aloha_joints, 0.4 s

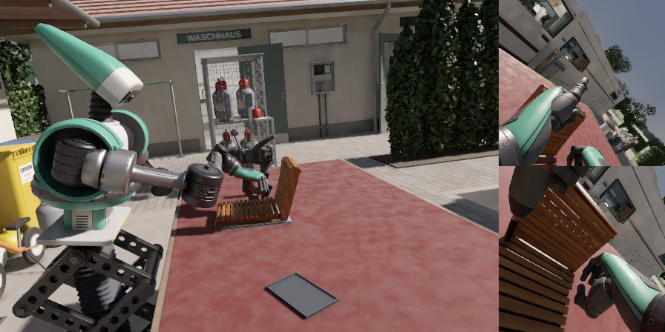R joints 79 -1 -84 86 21 -104 88, 525 98 88, 15 -16 -98, 96 -22 18, 0, tips 18 36 106, 19 58 108, 6 43 74, -10 40 66, -21 39 60. L joints 25 36 -1 95 119 -50 14, 572 193 233, -1 -100 4, -99 1 -10, 0, tips 66 -95 80, 22 -42 75, 5 -38 74, -11 -35 72, -28 -42 75. Torso joints 197. Base. Camera 358 -1040 481, 12 97 -22, 99 -14 -9
[0.432, 0.620, -0.021, 1.649, 2.076, -0.874, 0.251, 0.00, 0.066, -0.095, 0.080, 0.022, -0.042, 0.075, 0.005, -0.038, 0.074, -0.011, -0.035, 0.072, -0.028, -0.042, 0.075, 1.384, -0.013, -1.471, 1.505, 0.361, -1.820, 1.535, 0.00, 0.018, 0.036, 0.106, 0.019, 0.058, 0.108, 0.006, 0.043, 0.074, -0.010, 0.040, 0.066, -0.021, 0.039, 0.060, 0.197, 0.000, 0.000, 0.000]

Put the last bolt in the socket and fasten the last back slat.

[0.428, 0.621, -0.021, 1.651, 2.073, -0.874, 0.247, 0.00, 0.065, -0.095, 0.079, 0.022, -0.042, 0.071, 0.005, -0.040, 0.070, -0.011, -0.037, 0.068, -0.029, -0.042, 0.074, 1.384, -0.013, -1.471, 1.507, 0.360, -1.821, 1.536, 0.00, 0.018, 0.037, 0.106, 0.019, 0.057, 0.108, 0.006, 0.044, 0.073, -0.010, 0.041, 0.066, -0.021, 0.039, 0.060, 0.197, 0.000, 0.000, 0.000]
